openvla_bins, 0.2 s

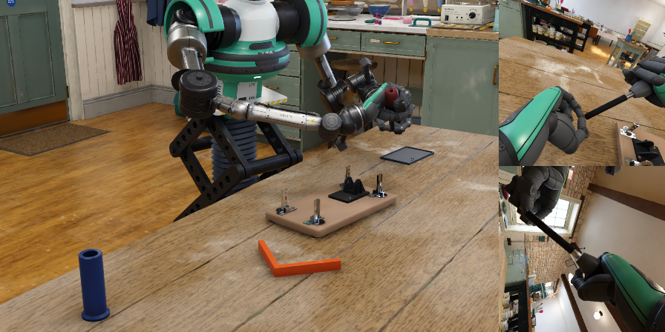R 406 -139 1625, 96 18 -20, 25 -85 47, 0, tips 35 63 103, 20 37 70, 6 35 70, -9 30 65, -21 29 64. L 376 -87 1776, -20 81 -55, -97 -7 25, 0, tips 18 -41 106, 19 -54 107, 7 -45 64, -10 -43 58, -22 -41 52. Base. Camera 594, -1 -95 -31

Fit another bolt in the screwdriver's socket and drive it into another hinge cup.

128 128 128 128 128 128 0 128 128 128 128 128 128 128 128 128 128 128 128 128 128 128 127 128 128 133 140 154 0 128 128 128 128 128 128 128 128 128 128 128 128 128 128 128 128 128 128
